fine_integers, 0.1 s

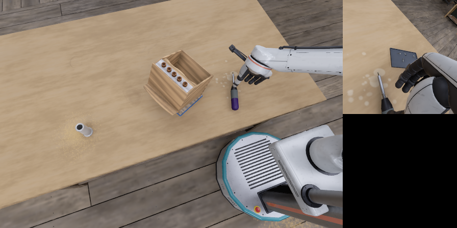R 516 211 96, -1 14 -99, 38 -92 -14, 56, tips 21 28 177, 30 105 178, 6 105 178, -18 106 172, -39 109 155. Base. Camera 198 706 838, 32 -14 -94, -32 -95 3
51602,21101,9628,-29408,-5755,-256,5557,2140,2822,17691,2959,10481,17803,555,10535,17804,-1789,10578,17246,-3907,10914,15501,0,0,0

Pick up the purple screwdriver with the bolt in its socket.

50060,21766,9145,-29793,-1714,-392,5537,2145,2790,17716,2962,10501,17807,555,10554,17809,-1790,10562,17245,-3900,10897,15501,-1,-2,0
